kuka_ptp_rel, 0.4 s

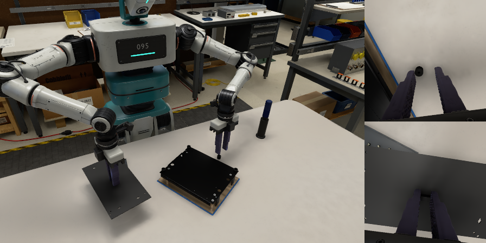R joints 96 47 -116 108 -93 69 -40, 428 -229 96, 0 -1 -100, 98 19 -1, 17. L joints 55 56 -75 112 -115 82 68, 405 255 47, 4 0 -100, -22 97 -1, 36. Torso joints 389. Base. Camera 1088 -300 782, -73 38 -57, 44 90 2

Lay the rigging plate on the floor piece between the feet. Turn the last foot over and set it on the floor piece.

R: PTP_REL {A1 -0.18, A2 -15.27, A3 2.53, A4 -7.06, A5 3.94, A6 1.09, A7 3.12}
R: GRIP(0.0)
L: PTP_REL {A1 0.22, A2 4.44, A3 -0.49, A4 5.26, A5 -2.10, A6 -4.40, A7 -13.90}
SET_torso({t1 -11.3})
